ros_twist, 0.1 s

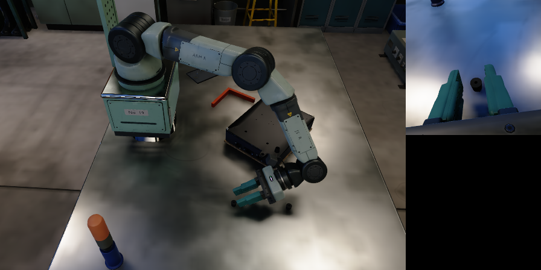R 333 -339 41, -88 -24 -41, -26 97 0, 30. Camera 266 -872 831, -5 70 -71, 100 7 -1

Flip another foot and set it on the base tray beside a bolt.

twist: {linear: {x: 0.003, y: -0.003, z: -0.016}, angular: {x: 0.00, y: 0.00, z: 0.00}}
gripper: {position: 0.030}
